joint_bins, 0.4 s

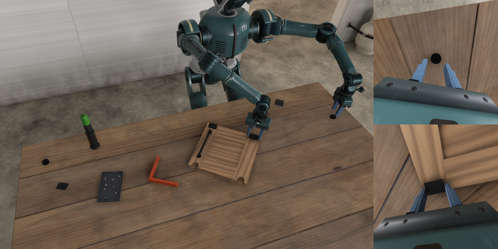R joints 101 0 -131 66 -61 60 94, 532 -18 793, 2 -2 -100, -63 -77 0, 45. L joints 97 57 -118 67 -77 71 76, 519 469 810, 0 0 -100, 94 -35 0, 42. Torso joints 322. Base. Camera 1299 -617 1847, -65 21 -73, 30 95 0

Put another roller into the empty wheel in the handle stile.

124 129 134 126 121 131 131 79 129 128 127 128 129 128 128 97 128 128 128 128
